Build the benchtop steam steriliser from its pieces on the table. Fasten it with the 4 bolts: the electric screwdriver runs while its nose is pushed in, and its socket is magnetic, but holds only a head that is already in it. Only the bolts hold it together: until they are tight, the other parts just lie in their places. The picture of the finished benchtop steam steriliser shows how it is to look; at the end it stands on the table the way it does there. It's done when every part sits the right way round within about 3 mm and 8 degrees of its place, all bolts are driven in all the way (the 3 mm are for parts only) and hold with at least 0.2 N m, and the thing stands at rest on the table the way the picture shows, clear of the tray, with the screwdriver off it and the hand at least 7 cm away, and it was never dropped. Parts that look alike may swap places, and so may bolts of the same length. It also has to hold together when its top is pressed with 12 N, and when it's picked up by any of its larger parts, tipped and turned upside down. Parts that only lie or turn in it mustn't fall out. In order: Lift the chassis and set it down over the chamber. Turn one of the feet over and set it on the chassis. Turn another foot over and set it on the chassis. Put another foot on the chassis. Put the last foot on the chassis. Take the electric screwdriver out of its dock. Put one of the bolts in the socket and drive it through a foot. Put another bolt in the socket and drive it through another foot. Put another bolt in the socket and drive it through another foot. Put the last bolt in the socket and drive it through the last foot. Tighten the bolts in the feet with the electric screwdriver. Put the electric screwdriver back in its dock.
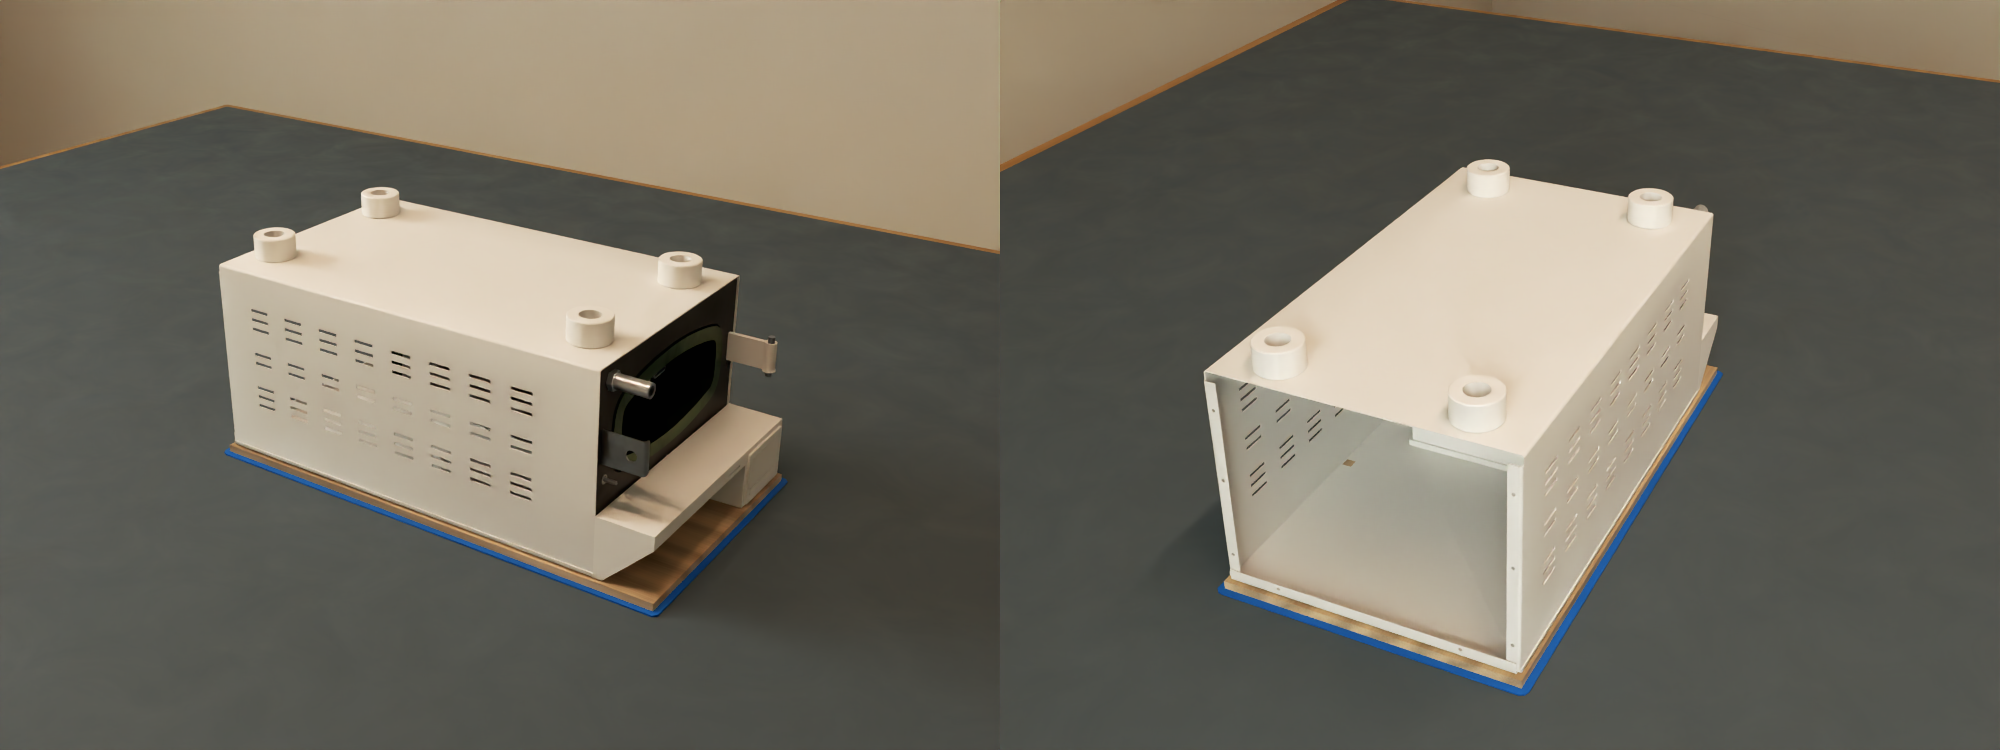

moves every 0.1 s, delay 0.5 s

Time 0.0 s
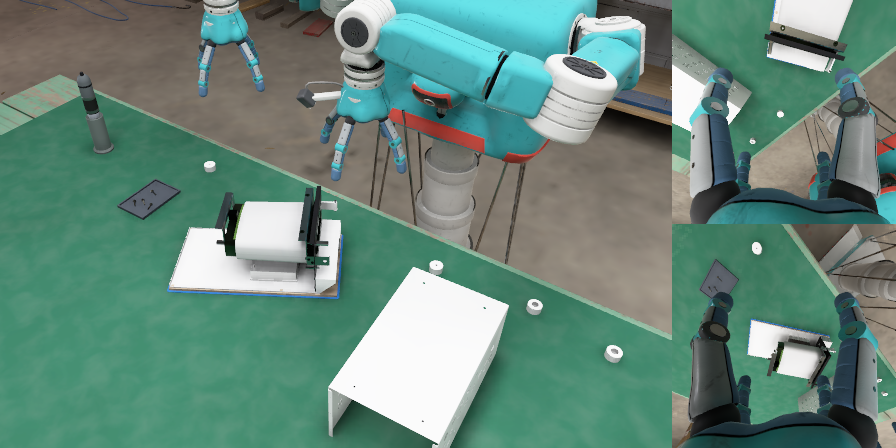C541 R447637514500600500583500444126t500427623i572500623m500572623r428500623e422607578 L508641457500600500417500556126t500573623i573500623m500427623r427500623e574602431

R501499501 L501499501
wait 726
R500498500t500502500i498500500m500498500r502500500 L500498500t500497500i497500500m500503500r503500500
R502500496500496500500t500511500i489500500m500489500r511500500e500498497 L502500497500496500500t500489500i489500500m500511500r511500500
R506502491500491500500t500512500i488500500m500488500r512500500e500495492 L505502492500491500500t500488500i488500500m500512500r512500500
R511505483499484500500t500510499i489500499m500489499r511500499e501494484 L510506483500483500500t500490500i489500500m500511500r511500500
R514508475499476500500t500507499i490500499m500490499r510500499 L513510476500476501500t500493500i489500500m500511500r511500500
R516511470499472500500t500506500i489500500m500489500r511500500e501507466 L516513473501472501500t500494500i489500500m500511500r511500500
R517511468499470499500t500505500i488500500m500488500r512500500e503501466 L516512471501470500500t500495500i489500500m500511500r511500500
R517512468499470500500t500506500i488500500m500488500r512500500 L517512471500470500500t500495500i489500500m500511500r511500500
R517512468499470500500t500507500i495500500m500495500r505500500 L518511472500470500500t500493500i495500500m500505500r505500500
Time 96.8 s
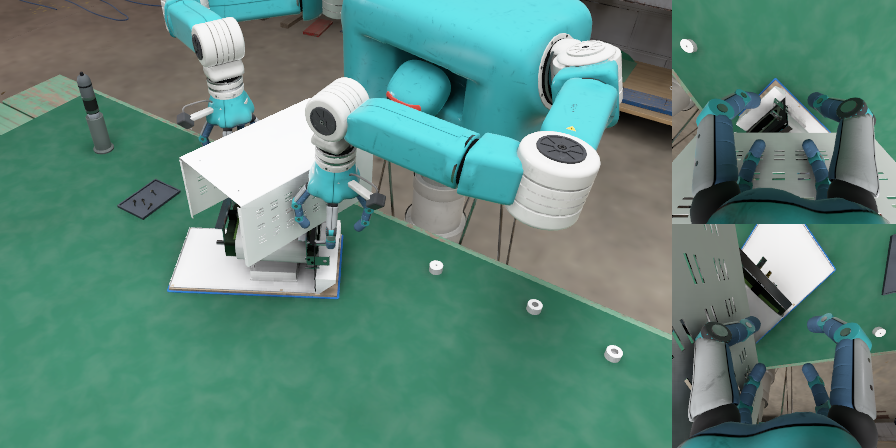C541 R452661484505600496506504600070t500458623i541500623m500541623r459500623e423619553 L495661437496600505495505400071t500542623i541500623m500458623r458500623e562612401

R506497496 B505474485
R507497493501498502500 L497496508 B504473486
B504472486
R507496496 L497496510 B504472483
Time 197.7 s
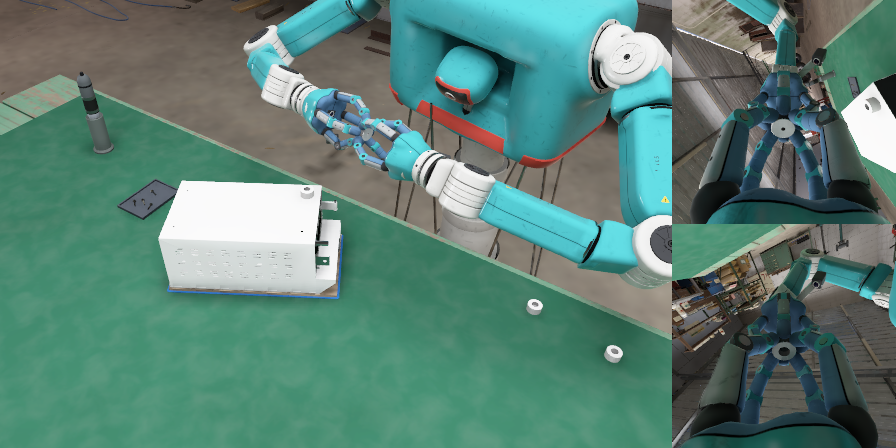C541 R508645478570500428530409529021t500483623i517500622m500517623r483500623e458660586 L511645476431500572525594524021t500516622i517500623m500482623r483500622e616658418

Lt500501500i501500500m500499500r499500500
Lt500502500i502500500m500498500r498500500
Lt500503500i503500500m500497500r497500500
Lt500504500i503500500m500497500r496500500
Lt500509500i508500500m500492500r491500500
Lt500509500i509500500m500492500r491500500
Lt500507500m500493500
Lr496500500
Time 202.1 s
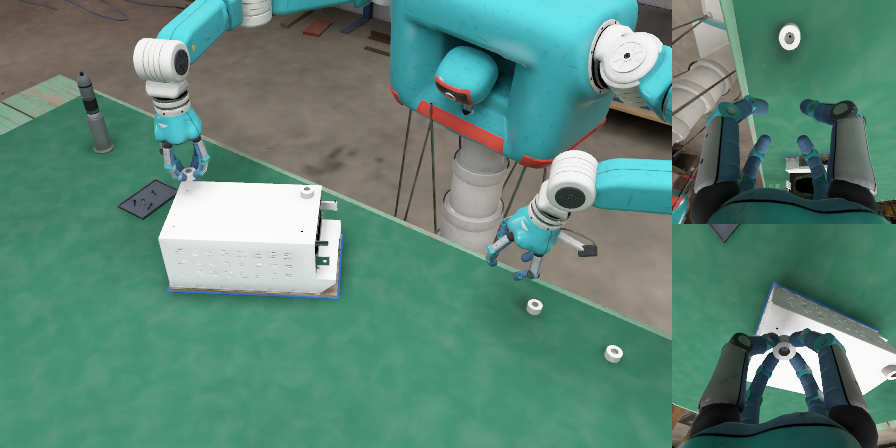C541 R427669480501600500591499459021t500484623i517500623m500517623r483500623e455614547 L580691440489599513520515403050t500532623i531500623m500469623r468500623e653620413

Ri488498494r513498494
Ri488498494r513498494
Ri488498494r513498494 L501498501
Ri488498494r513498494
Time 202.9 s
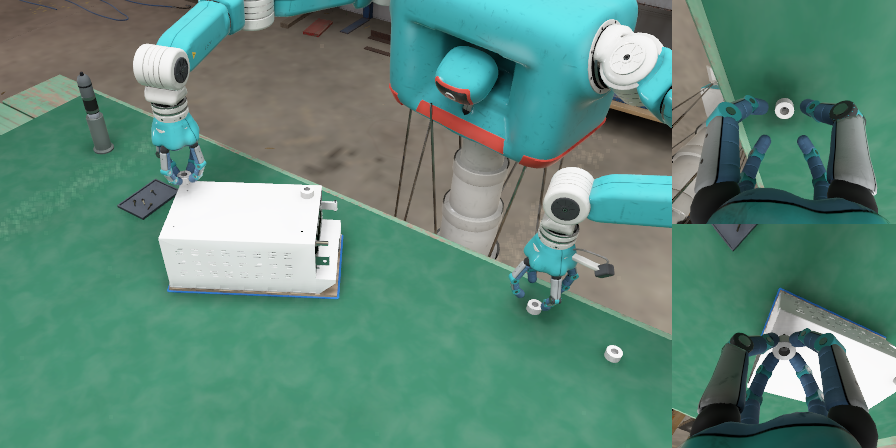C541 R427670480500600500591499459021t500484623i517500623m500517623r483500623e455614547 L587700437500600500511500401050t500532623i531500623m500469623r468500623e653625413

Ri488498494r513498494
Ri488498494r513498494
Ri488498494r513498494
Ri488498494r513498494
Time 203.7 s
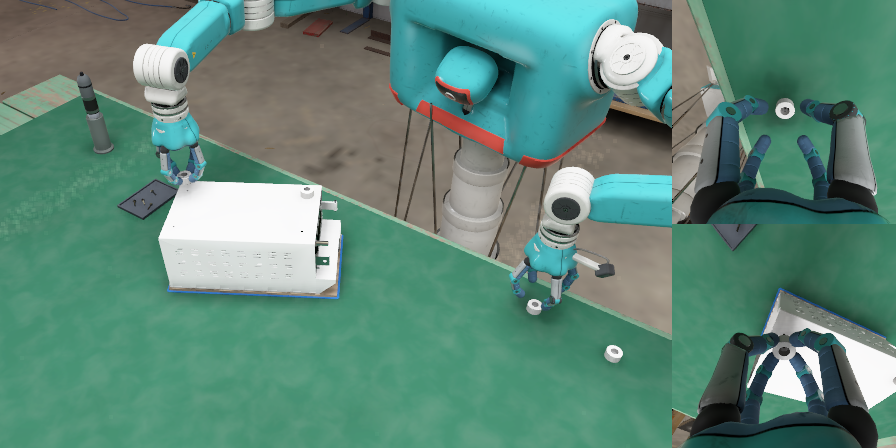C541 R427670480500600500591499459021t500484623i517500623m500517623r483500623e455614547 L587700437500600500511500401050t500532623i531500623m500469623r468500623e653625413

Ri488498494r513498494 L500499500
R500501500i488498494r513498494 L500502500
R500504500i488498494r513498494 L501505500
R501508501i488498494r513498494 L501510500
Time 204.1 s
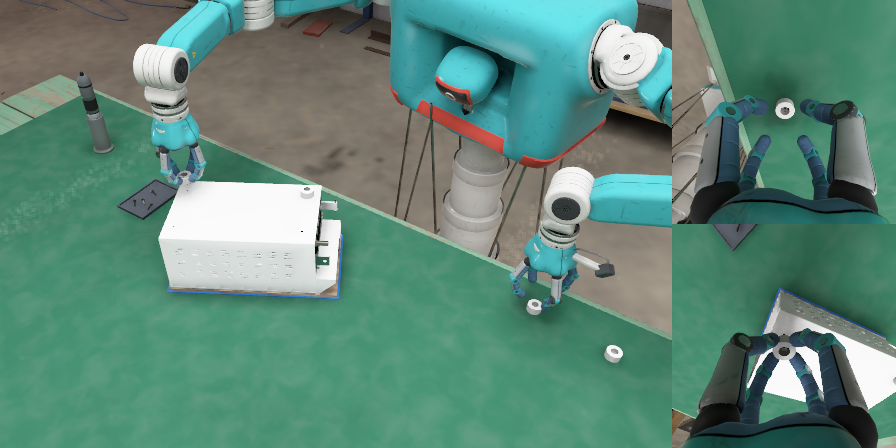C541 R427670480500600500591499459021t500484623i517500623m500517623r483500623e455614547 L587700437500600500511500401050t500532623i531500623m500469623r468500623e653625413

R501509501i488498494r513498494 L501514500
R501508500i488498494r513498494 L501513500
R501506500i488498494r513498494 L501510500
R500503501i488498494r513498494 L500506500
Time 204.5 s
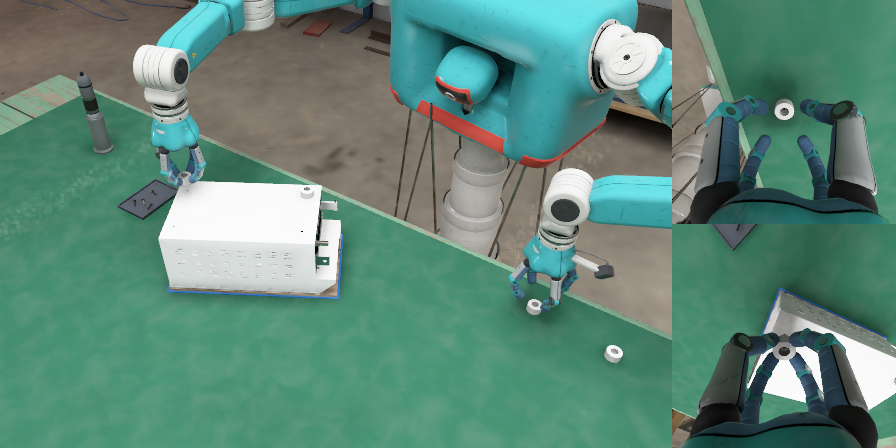C541 R427671480500600500591499459021t500484623i517500623m500517623r483500623e455615547 L587702436500600500511500401050t500532623i531500623m500469623r468500623e653626413

R500501501i488498494r513498494 L500502500
Ri488498494r513498494 L500500500
Ri488498494r513498494
Ri488498494r513498494
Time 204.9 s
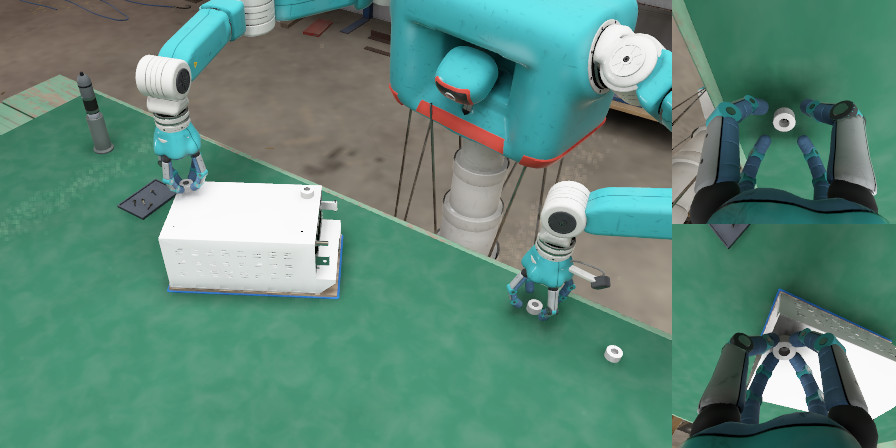C541 R427675480500600500591499459021t500484623i517500623m500517623r483500623e455617546 L588708436500600500511500401050t500532623i531500623m500469623r468500623e652630414

Rt500508497i491498496m500489495r510498496 Lt500497500i496500500m500504500r503500500
Rt500503499i497499499m500496499r503499499 Lt500489500i489500500m500512500r511500500
Rt500499500i501500500m500501500r499500500 Lt500489500i489500500
Rt500498500i502500500m500502500r498500500 Lt500489500i488500500m500512500r511500500
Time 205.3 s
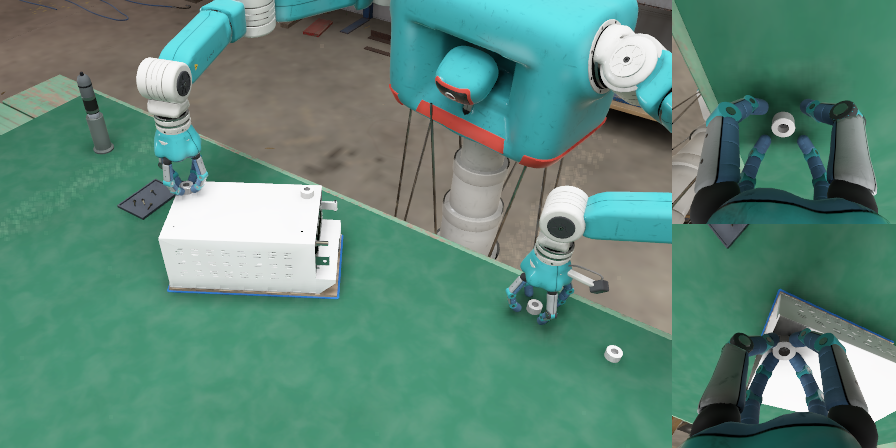C541 R427676480500600499591499459020t500484623i517500622m500517623r483500623e455617546 L587709436500600500511500401050t500532623i531500623m500469623r468500623e652631414

Rt500497500i503500500m500503500r497500500 Lt500489500i488500500m500512500r511500500
Rt500496500i504500500m500504500r496500500 Lt500491500i495500500m500505500r510500500
Rt500491500i509500500m500509500r491500500 L501498501t500501500i500500499m500501500r505500500
Ri507500500m500507500r493500500 Lt500497498i494500497m500507497r504500498
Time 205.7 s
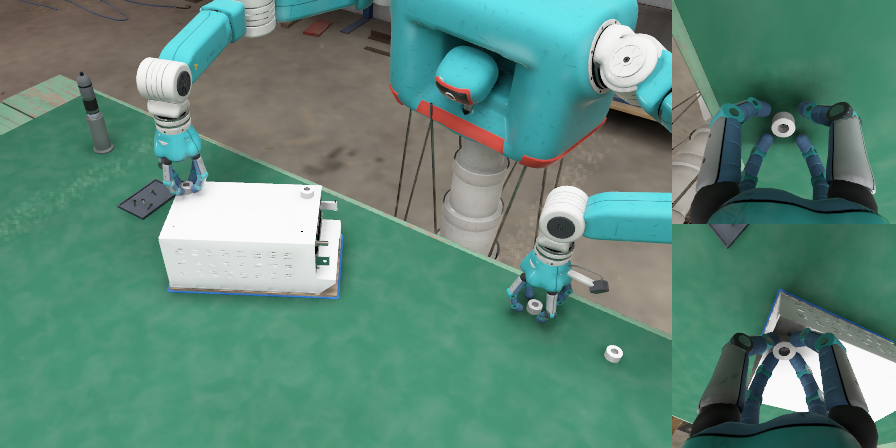C541 R427676480500600499591500459023t500482624i518500623m500519623r482500623e455617546 L587709436500600500511500401031t500522623i522500623m500478623r477500623e652631414

Lt500493496i488500495m500513494r508500495
Lt500489495i484500493m500516492r512500493
Rr499500500 Lt500490495r513500493
Li486500493
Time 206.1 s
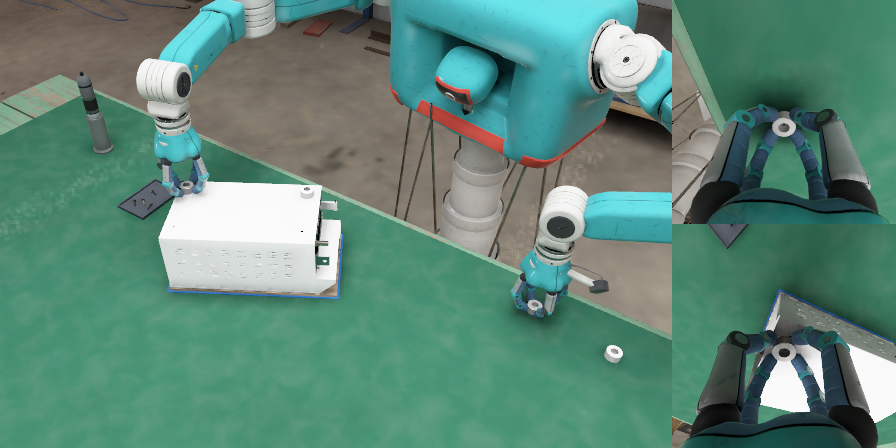C541 R427676480500600500591499459032t500477624i522500623m500523623r478500623e455617546 L587709436500600500511500401023t500518624i518500624m500482625r482500624e652630414

Lr512500494
hold
hold
hold
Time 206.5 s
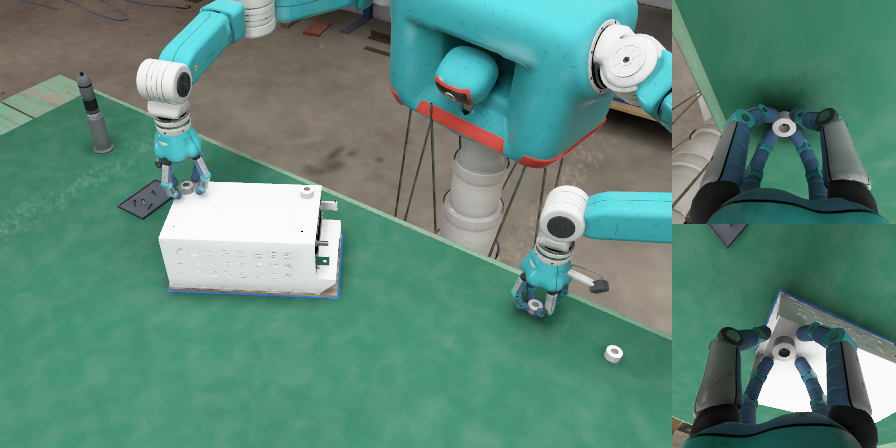C541 R427676480500600500591499459042t500472624i527500623m500528623r473500623e455617546 L587709436500600500511500401021t500517623i517500623m500483624r483500623e652630414

hold
L500496500
L499492501
L493486502
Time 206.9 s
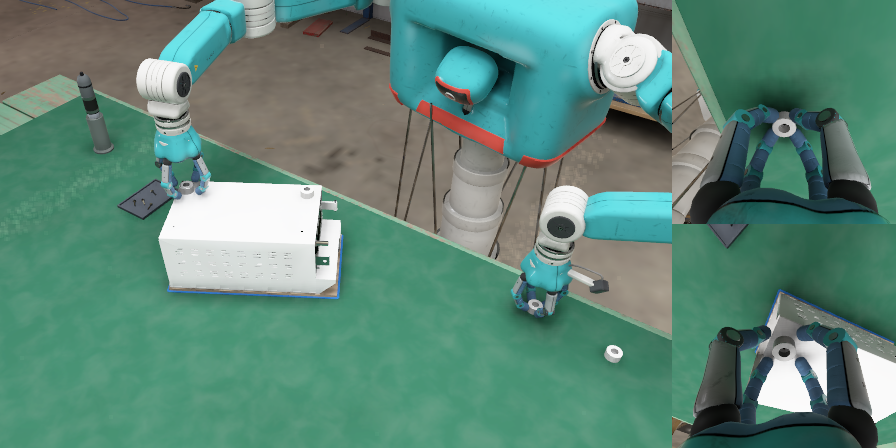C541 R427676480500600500591499459042t500472624i527500623m500528623r473500623e455617546 L587709436500600500511500401021t500517623i517500623m500483624r483500623e652630414

L483480503
L473478504500499500500m501515493
L464478505500498500500m501515493e464506490
L459479506500498500500m501515493
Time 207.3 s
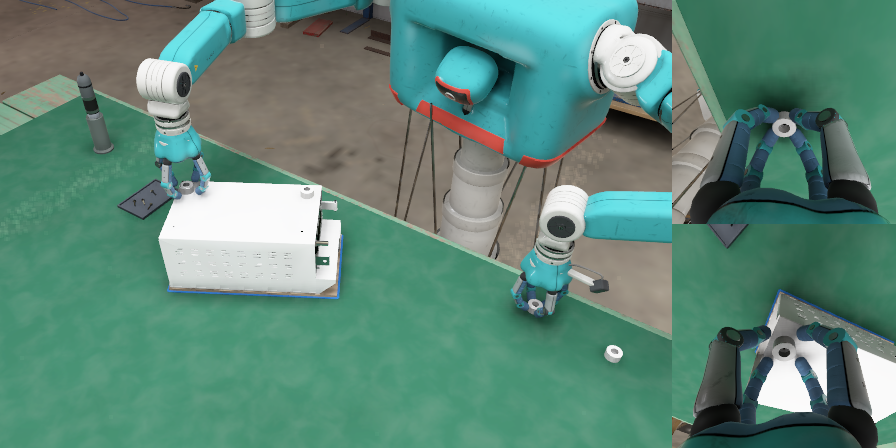C541 R427676480500600500591499459042t500472624i527500623m500528623r473500623e455617546 L587707436500600500511500401021t500517623i517500623m500483624r483500623e652630414

L457479507500498500500m501515493
L457479507500498500500m501515493
L457479507499498500500m501515493
L457479507499498500500m501515493
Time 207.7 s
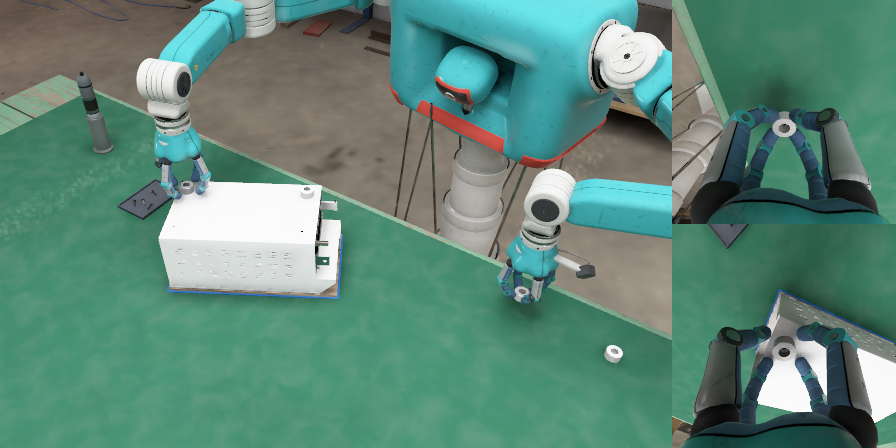C541 R427676480500600500591499459042t500472624i527500623m500528623r473500623e455617546 L576699438500600500512500401021t500517623i517500623m500483624r483500623e642631410

L456478507500497500500m501515493
L456479507m501515493
L457479507500498501500m501515493
L457479506500498501500m501515493
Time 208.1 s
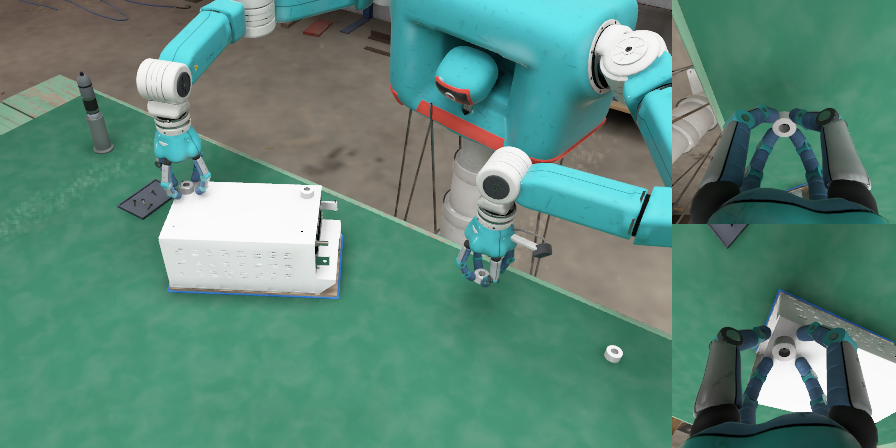C541 R427676480500600500591499459042t500472624i527500623m500528623r473500623e455617546 L557691441500600500515500401021t500517623i517500623m500483624r483500623e622634408

L457480507500498500500i487500494m501515493
L457480507499498500500m501515493
L457480507499498501500m501515493
L457481507500498501500m501515493
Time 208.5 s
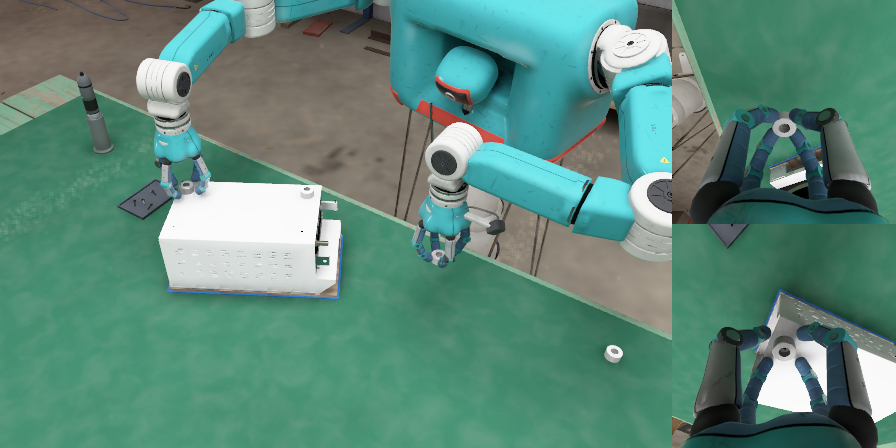C541 R427676480500600500591499459042t500472624i527500623m500528623r473500623e455617546 L538682443500600500519500402021t500517623i517500623m500483624r483500623e602633410

L457484507500498500500m501515493
L456488507500498500500m501515493
L454492508500497501500m501515493
L454494508m501515493
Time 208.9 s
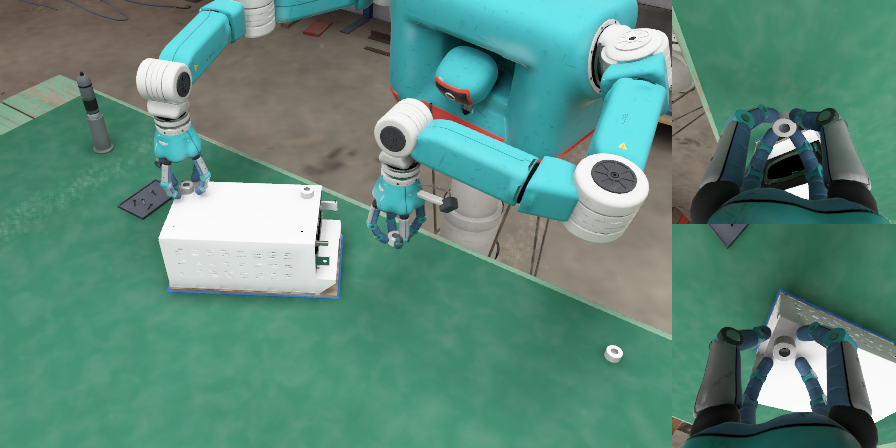C541 R427676480500600500591499459042t500472624i527500623m500528623r473500623e455617546 L518674446500600500522499402020t500517623i517500623m500483624r483500623e584628416

L457497507499498501500m501515493
L466500505m501515493
L479502503m501515493
L491502501500499501500i487501494m501515493r512501494
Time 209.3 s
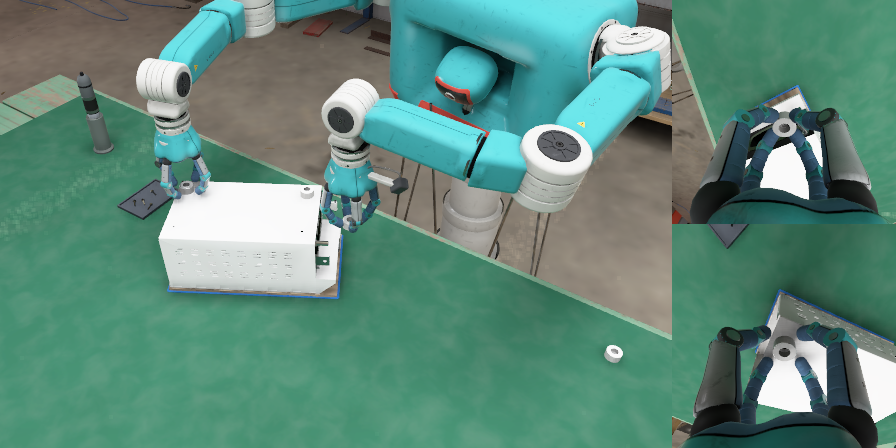C541 R427676480500600500591499459042t500472624i527500623m500528623r473500623e455617547 L496669450501600500526500403020t500517623i517500623m500483624r483500623e567624428

Li487501494m501515493r512501494
L500499501i487501494m501515493r512501494
Li487501494m501515493
Li487501494m501515493
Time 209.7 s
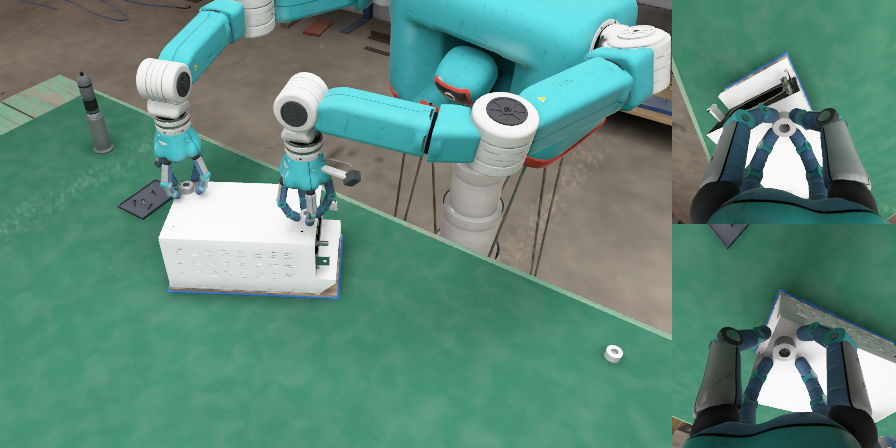C541 R427676480500600500591499459042t500472624i527500623m500528623r473500623e455617547 L484669451501600500527500404020t500517623i517500623m500483624r483500623e555620441

Li487501494m502515493
Li487501494m502515493
Li487501494m502515493
Li487501494m502515493
Li487501494m502515493
Li487501494m502515493
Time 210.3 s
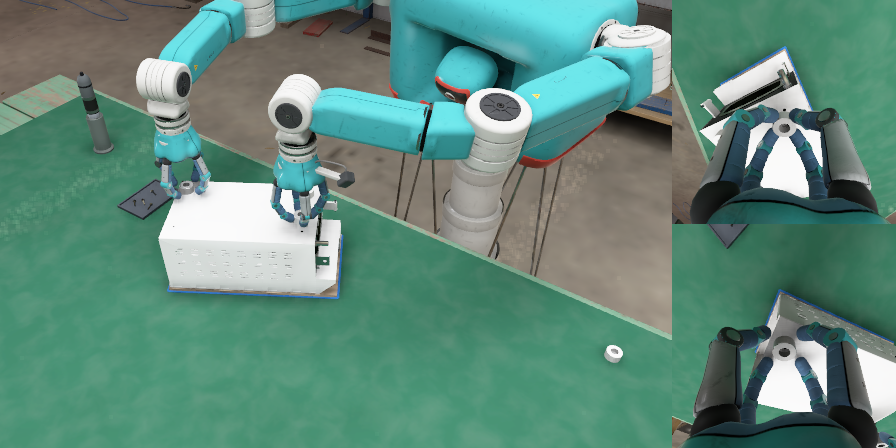C541 R427676480500600500591499459042t500472624i527500623m500528623r473500623e455617546 L483670452500600500528500404020t500517623i517500623m500483624r483500623e555621442

Li487501494m502515493r512501495
L501499500i487501494m502515493r512501495
L501502500i487501494m502515493r512501495
L501506500i487501494m502515493r512501494
L501509501i487501494m502515493r512501494
L501510501i487501494m502515493r512501494
L500508501i487501494m502515492r512501494
L500506500i487501494m502515492r512501494
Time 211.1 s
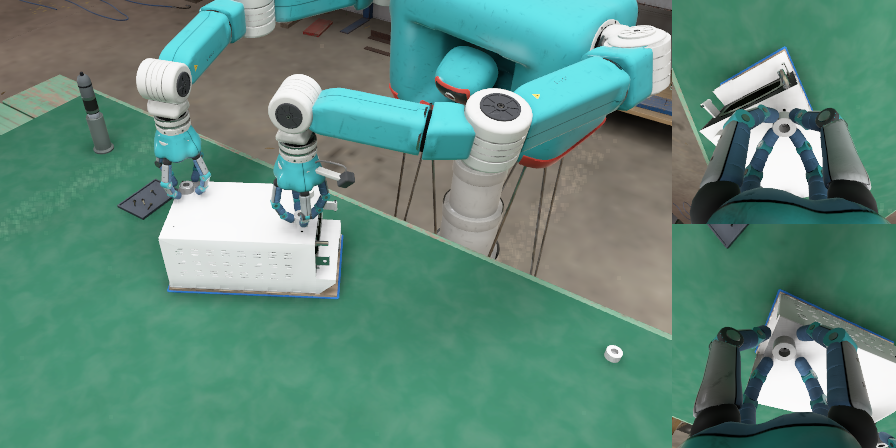C541 R427676480500600500591499459042t500472624i527500623m500528623r473500623e455617546 L483670451500600500528500404020t500517623i517500623m500483624r483500623e555621442

L501503500i487501494m502515492r512501494
L501501501i487501494m502514493r512501495
Li487501494m502514493r512501495
Lt500495498i493501497m501508497r507501497
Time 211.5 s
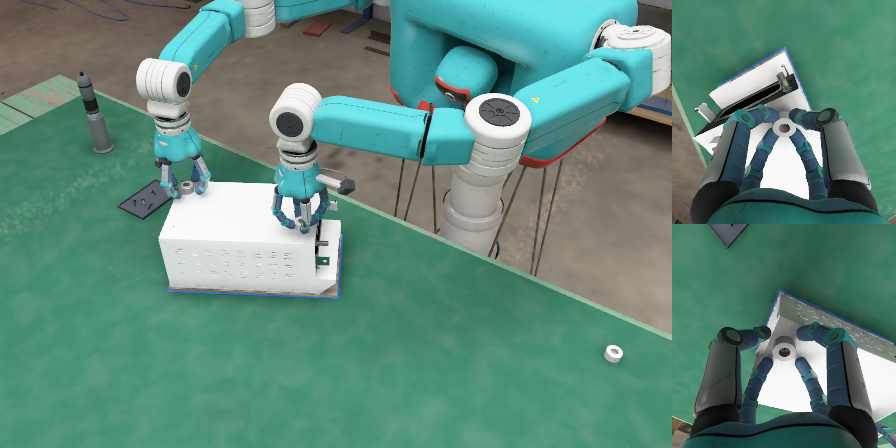C541 R427676480500600500591499459042t500472624i527500623m500528623r473500623e455617546 L483675451500600500528500404020t500517623i517500623m500483624r483500623e555623442

Lt500499500i499500500m500501500r501500500
Lt500501500i501500500m500499500r499500500
Lt500503500i503500500m500498500r498500500
Lt500504499i504500499m500497499r497500499
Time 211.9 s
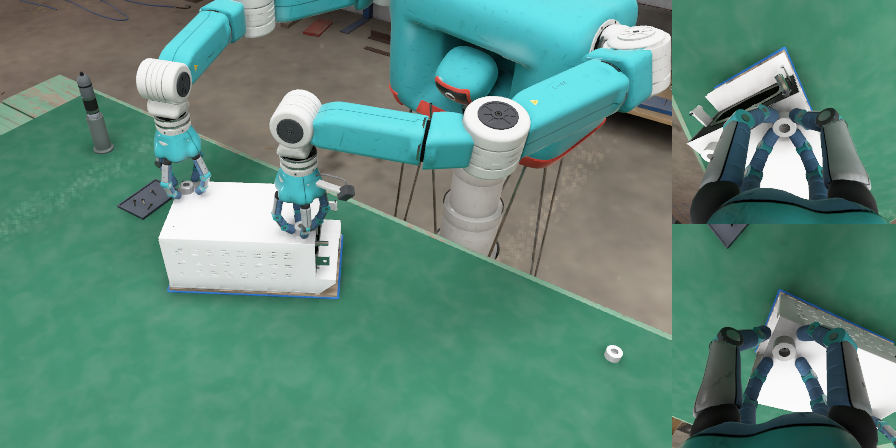C541 R427676480500600500591499459042t500472624i527500623m500528623r473500623e455617546 L483676451500600500528500404020t500517623i517500623m500484623r483500623e555624442

Lt500507500i508500500m500492500r493500500
Lt500507500i508500500m500491500r492500500
hold
hold
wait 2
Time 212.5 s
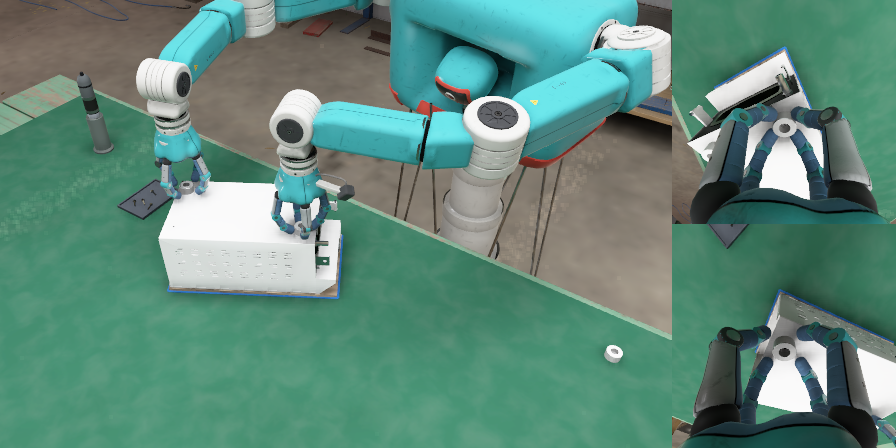C541 R427676480500600500591499459042t500472624i527500623m500528623r473500623e455617546 L483676451500600500528500404027t500521623i520500623m500481623r480500623e555624442

hold
hold
hold
hold
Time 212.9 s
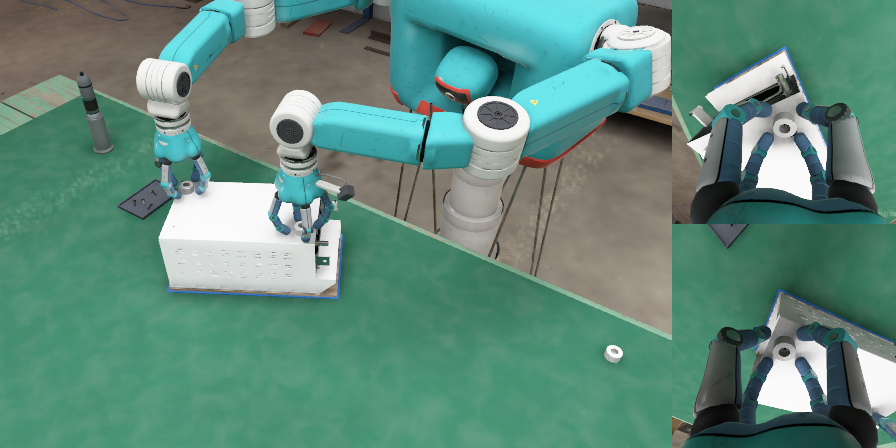C541 R427676480500600500591499459042t500472624i527500623m500528623r473500623e455617546 L483676451500600500528500404041t500527623i527500623m500473624r473500623e555624442

hold
hold
hold
hold
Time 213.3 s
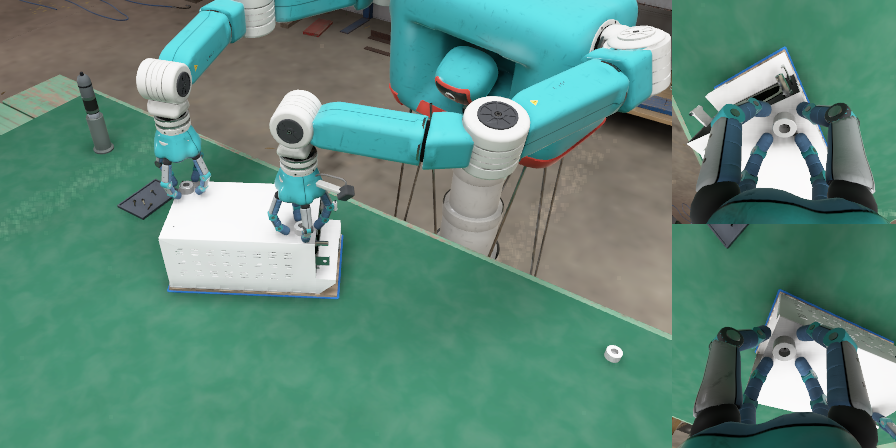C541 R427676480500600500591499459042t500472624i527500623m500528623r473500623e455617546 L483676451500600500528500404042t500527623i527500623m500472624r473500623e555624442

L501496500
L501491500
L506486499t500504500i504500500m500496499r496500500
L514483497500499500500
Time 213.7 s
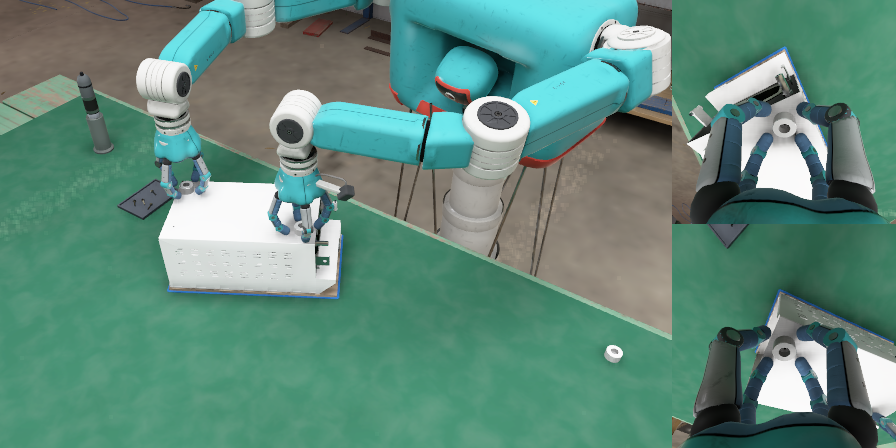C541 R427676480500600500591499459042t500472624i527500623m500528623r473500623e455617546 L483676451500600500528500404042t500527623i527500623m500472624r473500623e555624442

L526485493500498500500
L538491489500497500500i502500500m500498500r498500500
L546497487500496499500t500501500
L548500486500496499500
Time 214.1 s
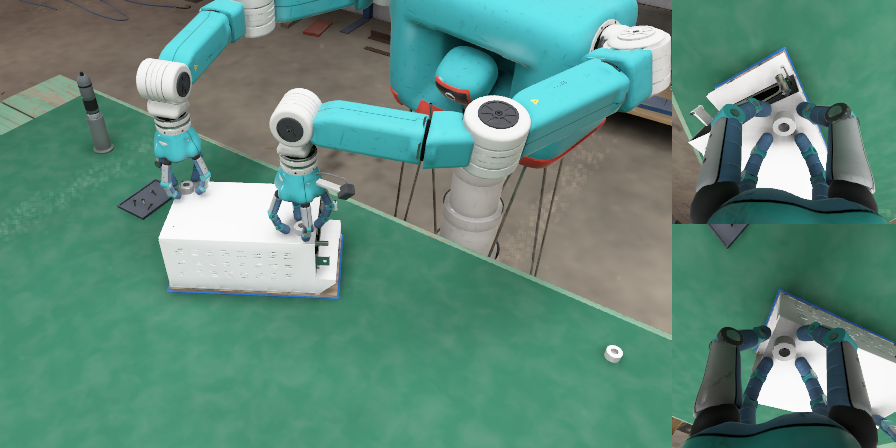C541 R427676480500600500591499459042t500472624i527500623m500528623r473500623e455617546 L483674451500600500528500404042t500527623i527500623m500472624r473500623e556623441

L548502486500497500500
L547504486500497500500
L546506487501496499500
L546509487501496499500
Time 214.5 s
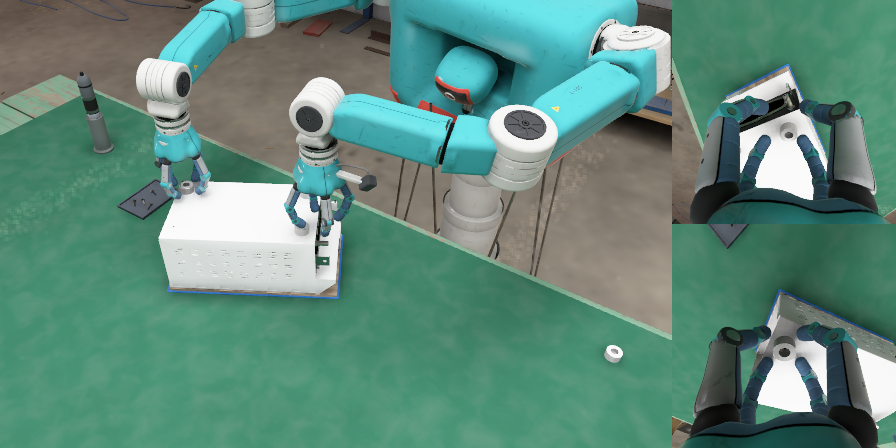C541 R427676480500600500591499459042t500472624i527500623m500528623r473500623e455617546 L499670447500600500532500405050t500531623i531500623m500469623r469500623e568623427

L546511487500497500500
L546511486500497500500
L545510486500497499500
L545511487500497499500
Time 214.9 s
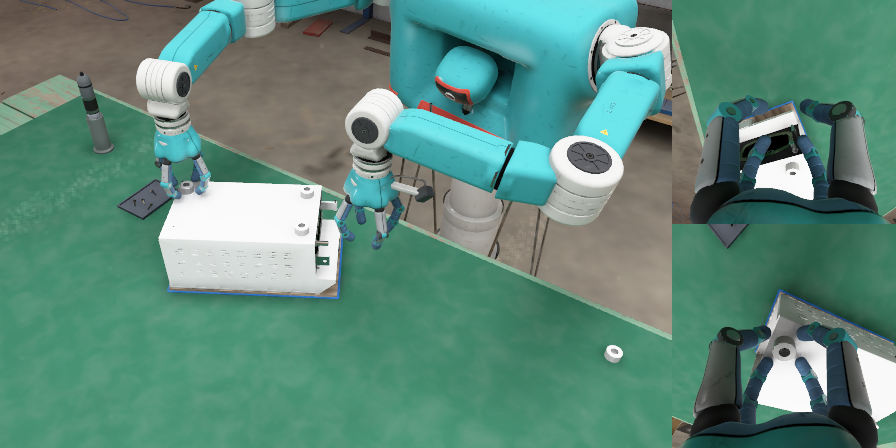C541 R427676480501600500591499459042t500472624i527500623m500528623r473500623e455617546 L519672440500600500537500407050t500532623i532500623m500468623r468500623e586626415

L545511487500496500500
L546510487500496500500
L546510486500497500500
L545511486500497499500
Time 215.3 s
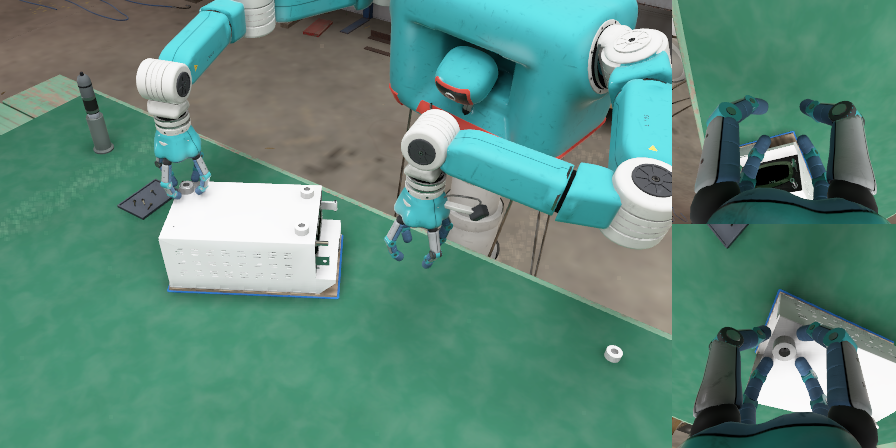C541 R427676480501600500591499459042t500472624i527500623m500528623r473500623e455617546 L536676435500600500541500409050t500532623i532500623m500468623r468500623e607629409

L545510487500497499500
L545510487500497500500
L545510486500496500500
L544510485500496500500
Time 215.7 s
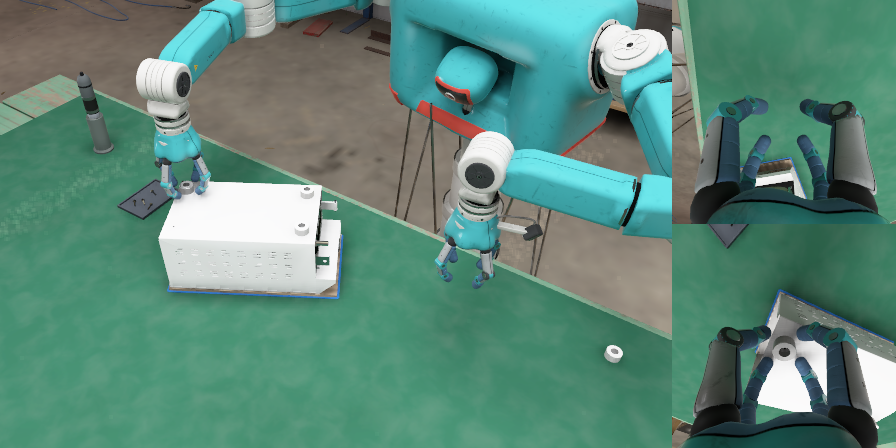C541 R427676480501600500591499459042t500472624i527500623m500528623r473500623e455617546 L559682428500600500546500411050t500532623i532500623m500468623r468500623e628628407

L544510485500497500500
L544510484500497500500
L545510485500496500500
L546510487500496500500
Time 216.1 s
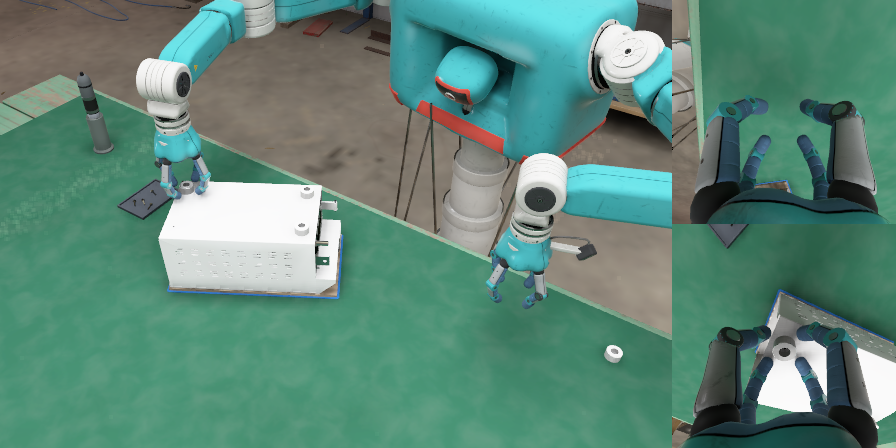C541 R427676480501600500591499459042t500472624i527500623m500528623r473500623e455617546 L576687422500600500550500413050t500532623i532500623m500468623r468500623e649622412

L543511490500497500500
L537512493500497500500
L527511496
L515508499
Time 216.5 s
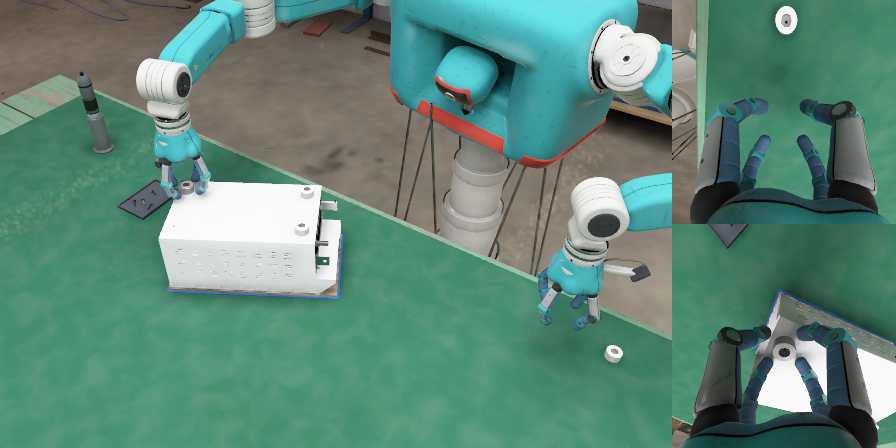C541 R427676480500600500591499459042t500472624i527500623m500528623r473500623e455617546 L597693415500600500555500417050t500532623i532500623m500468623r468500623e664611420

L506505500
hold
L500499500
hold
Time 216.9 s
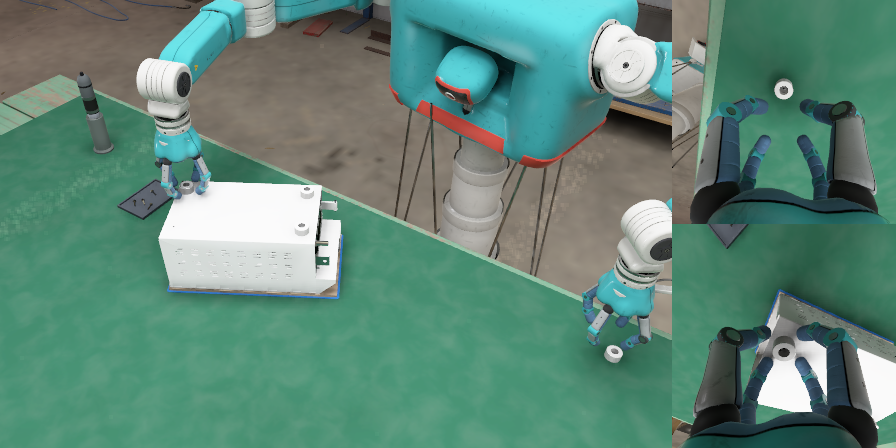C541 R427676480500600500591499459042t500472624i527500623m500528623r473500623e455617546 L613698411500600500559500419050t500532623i532500623m500468623r468500623e670602426

hold
hold
hold
hold
